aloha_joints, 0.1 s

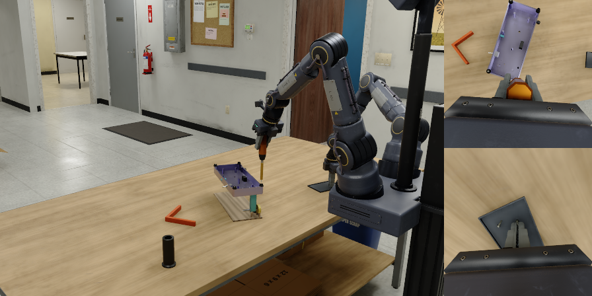R joints 23 58 3 97 -52 27 -31, 455 -307 15, 0 0 -100, -83 55 0, 2. L joints -18 12 -17 118 -21 28 -1, 465 212 311, 41 -11 -91, -25 -97 0, 29. Torso joints 595. Base. Camera -645 1482 793, 70 -66 -28, -69 -73 1
[-0.313, 0.216, -0.304, 2.052, -0.363, 0.482, -0.014, 0.26, 0.401, 1.011, 0.052, 1.685, -0.905, 0.479, -0.544, 0.02, 0.595, 0.000, 0.000, 0.000]

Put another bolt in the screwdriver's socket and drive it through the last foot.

[-0.313, 0.215, -0.303, 2.051, -0.362, 0.485, -0.015, 0.00, 0.403, 1.013, 0.052, 1.684, -0.905, 0.478, -0.545, 0.03, 0.595, 0.000, 0.000, 0.000]
